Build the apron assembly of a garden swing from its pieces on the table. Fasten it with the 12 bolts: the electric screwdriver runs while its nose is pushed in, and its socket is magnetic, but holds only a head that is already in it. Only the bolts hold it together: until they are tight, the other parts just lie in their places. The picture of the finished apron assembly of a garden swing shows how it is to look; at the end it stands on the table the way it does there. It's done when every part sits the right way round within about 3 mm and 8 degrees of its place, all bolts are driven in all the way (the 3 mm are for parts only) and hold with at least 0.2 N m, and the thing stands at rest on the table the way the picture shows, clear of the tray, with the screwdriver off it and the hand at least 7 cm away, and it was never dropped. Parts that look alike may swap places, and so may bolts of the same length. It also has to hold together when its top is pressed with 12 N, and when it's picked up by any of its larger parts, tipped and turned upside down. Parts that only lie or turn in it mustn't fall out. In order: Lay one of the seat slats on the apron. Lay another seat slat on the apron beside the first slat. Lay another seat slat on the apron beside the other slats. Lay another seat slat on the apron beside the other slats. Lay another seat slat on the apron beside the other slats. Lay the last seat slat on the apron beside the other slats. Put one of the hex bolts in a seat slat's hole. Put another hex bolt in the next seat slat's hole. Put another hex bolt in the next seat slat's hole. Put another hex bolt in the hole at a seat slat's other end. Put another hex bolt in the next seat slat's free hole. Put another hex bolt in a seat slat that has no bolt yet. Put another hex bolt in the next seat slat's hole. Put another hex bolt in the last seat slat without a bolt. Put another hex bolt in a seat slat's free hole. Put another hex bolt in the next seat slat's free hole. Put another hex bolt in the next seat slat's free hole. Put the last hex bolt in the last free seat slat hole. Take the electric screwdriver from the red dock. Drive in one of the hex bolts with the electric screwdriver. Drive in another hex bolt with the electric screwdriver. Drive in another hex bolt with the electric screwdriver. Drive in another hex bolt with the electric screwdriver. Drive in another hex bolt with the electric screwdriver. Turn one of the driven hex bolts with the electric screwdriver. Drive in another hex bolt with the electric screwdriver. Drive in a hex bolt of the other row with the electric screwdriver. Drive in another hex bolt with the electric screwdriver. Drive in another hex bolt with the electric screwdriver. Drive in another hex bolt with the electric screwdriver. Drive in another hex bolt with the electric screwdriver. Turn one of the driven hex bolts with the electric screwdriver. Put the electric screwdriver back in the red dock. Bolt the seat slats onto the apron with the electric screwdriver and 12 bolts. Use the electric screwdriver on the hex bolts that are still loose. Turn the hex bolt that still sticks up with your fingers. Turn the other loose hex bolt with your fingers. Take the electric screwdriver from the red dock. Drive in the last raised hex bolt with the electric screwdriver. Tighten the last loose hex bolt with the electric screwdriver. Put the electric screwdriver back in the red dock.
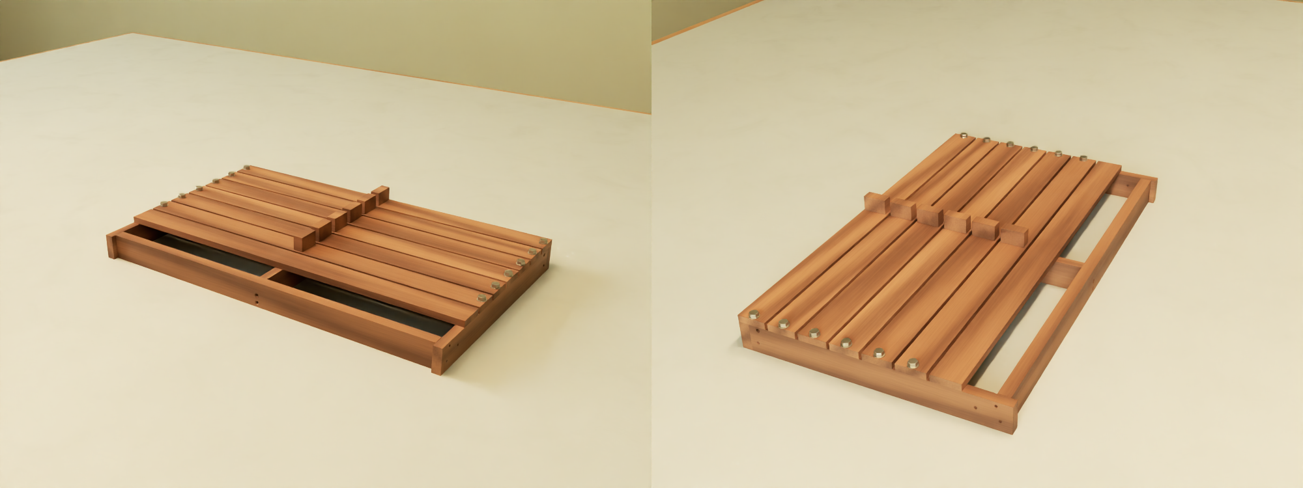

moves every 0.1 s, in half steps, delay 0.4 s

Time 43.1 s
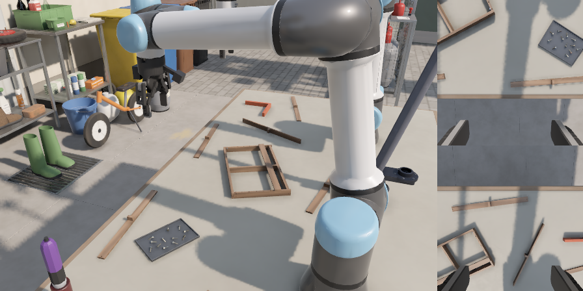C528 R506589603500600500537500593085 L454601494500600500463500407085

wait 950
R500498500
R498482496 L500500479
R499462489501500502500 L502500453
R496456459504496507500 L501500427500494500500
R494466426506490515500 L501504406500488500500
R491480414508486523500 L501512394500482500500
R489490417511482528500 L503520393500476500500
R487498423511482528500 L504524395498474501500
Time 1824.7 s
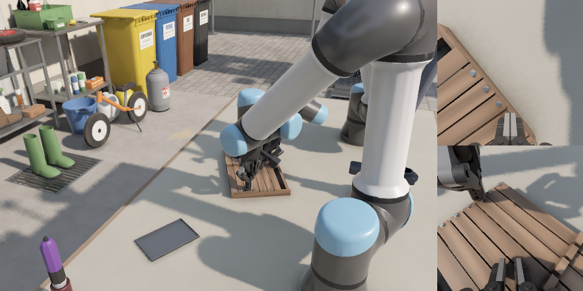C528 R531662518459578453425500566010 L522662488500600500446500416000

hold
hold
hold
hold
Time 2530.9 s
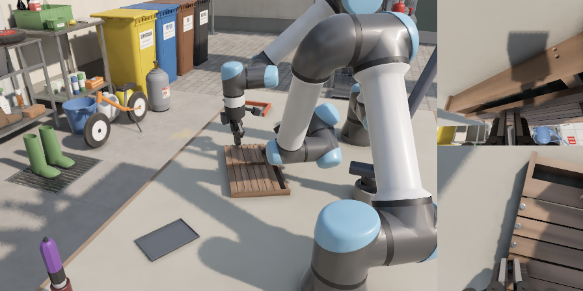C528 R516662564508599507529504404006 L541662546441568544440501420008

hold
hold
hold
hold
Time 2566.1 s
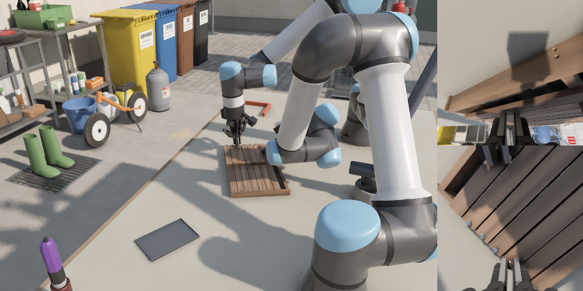C528 R515662564510599509435513425006 L541662546441568544440501420008

hold
hold
hold
hold
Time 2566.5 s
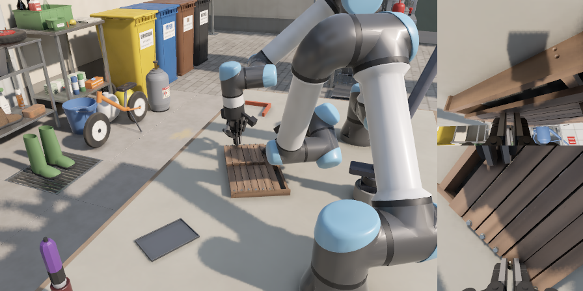C528 R515662564510599509435513425006 L541662546441568544440501420008

hold
hold
hold
R502502499
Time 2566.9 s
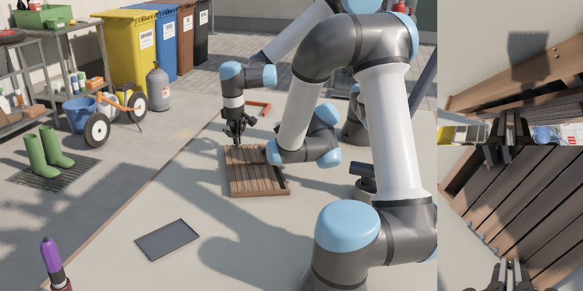C528 R515662564510599509435513425006 L541662546441568544440501420008

hold
R502504499
hold
hold
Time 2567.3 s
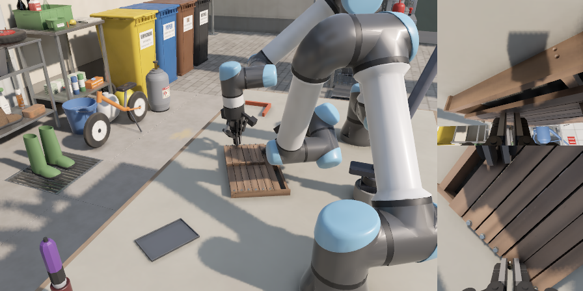C528 R515662564510599509435513425006 L541662546441568544440501420008

hold
hold
hold
hold
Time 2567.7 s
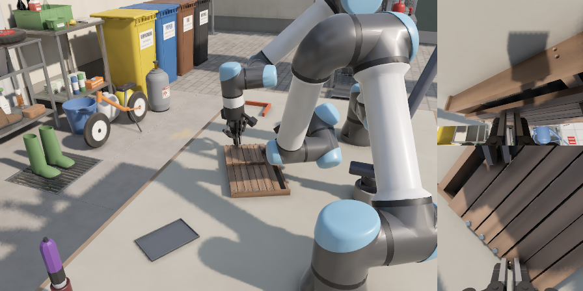C528 R515662564510599509435513425006 L541662546441568544440501420008

hold
hold
hold
hold
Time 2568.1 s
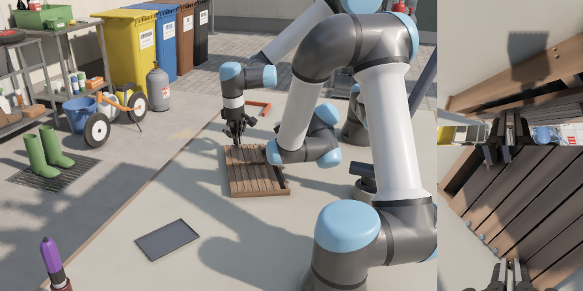C528 R515662564510599509435513425006 L541662546441568544440501420008

hold
hold
hold
hold
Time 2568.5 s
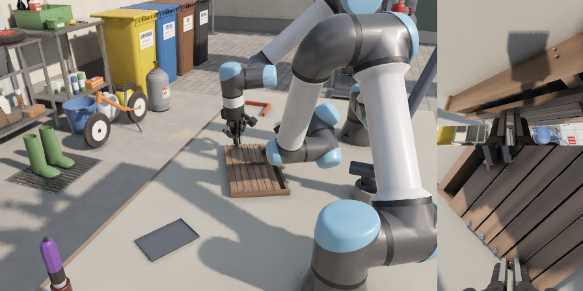C528 R515662564510599509435513425006 L541662546441568544440501420008

hold
hold
hold
hold
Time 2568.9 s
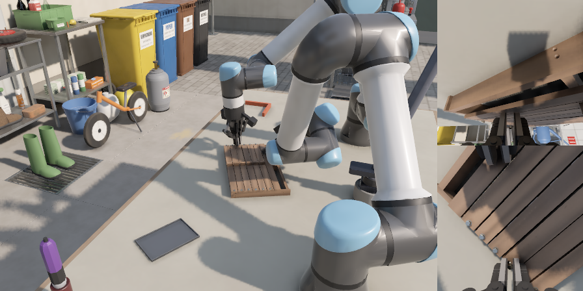C528 R515662564510599509435513425006 L541662546441568544440501420008

hold
hold
hold
hold
